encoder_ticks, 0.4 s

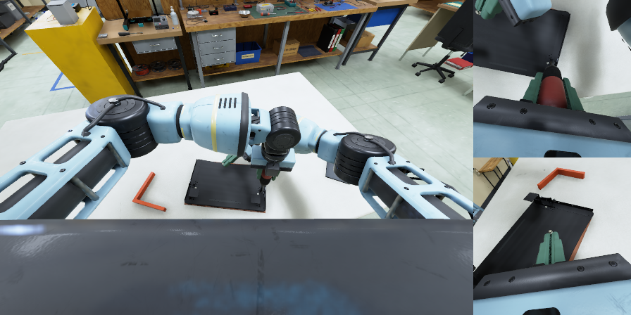R joints 87 11 -96 51 141 -67 77, 485 42 830, -42 73 -54, 86 51 1, 2. L joints 101 -2 -94 90 82 -87 86, 387 -96 911, -2 0 -100, -11 -99 0, 36. Torso joints 459. Base. Head 0 56. Camera 151 0 1364, 56 0 -83, 0 -100 0
3034,2169,953,2627,3652,1284,2920,2,3195,2025,979,3067,2976,1064,3026,36,459,0,0,2048,2047,2686

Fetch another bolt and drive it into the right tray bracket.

2994,2127,962,2548,3643,1274,2884,0,3192,2026,977,3067,2974,1068,3025,0,459,0,0,2048,2047,2685
